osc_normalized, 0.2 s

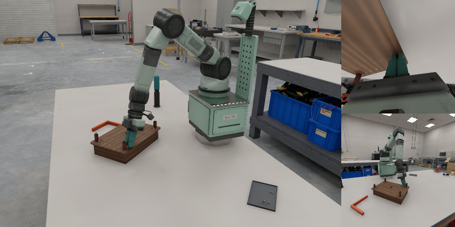R 467 64 81, 27 16 -95, -49 87 1, 6. Camera 673 1123 659, -33 -87 -37, -94 35 1

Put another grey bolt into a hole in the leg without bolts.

[0.000, 0.000, 0.000, 0.000, 0.000, 0.000, 1.00]
